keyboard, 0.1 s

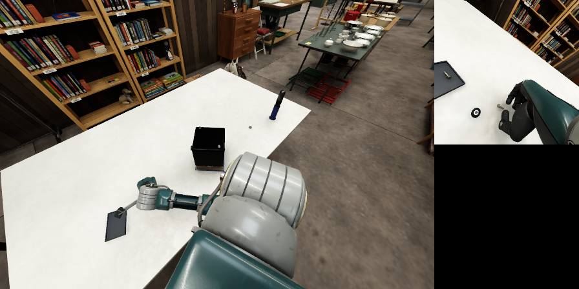R -325 693 240, -8 100 2, -60 -7 79, 5, tips 17 32 107, 18 61 108, 6 44 74, -10 40 66, -22 39 59. Base. Head -64 52. Camera 714, 0 79 61, 100 0 0

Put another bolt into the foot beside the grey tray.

> i1 l1
